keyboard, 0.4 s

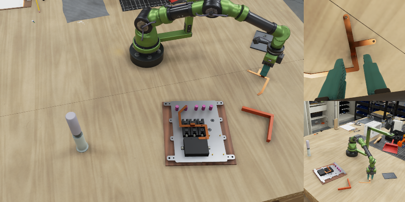R 529 991 936, 0 100 0, 52 0 85, 31. Camera 1033, 0 79 61, 100 0 0

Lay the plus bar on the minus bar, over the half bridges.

> a1 f21
